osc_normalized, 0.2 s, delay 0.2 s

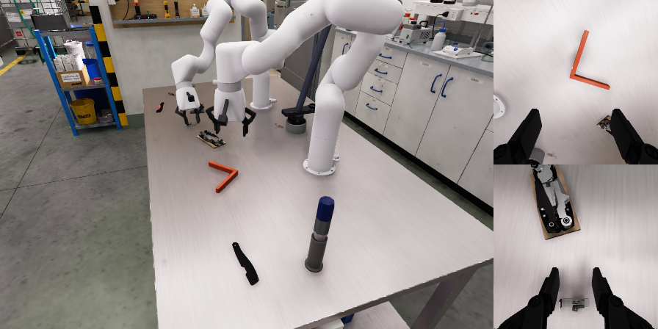R 481 -165 50, -6 55 -84, 99 11 0, 46. L 399 271 191, 0 0 -100, 87 -50 0, 89. Camera 621 1123 645, -26 -79 -56, -95 31 0

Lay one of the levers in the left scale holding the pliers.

[-0.002, -0.012, 0.013, -0.029, -0.044, 0.091, 0.08, 0.000, 0.000, 0.000, 0.000, 0.000, 0.000, -1.00]
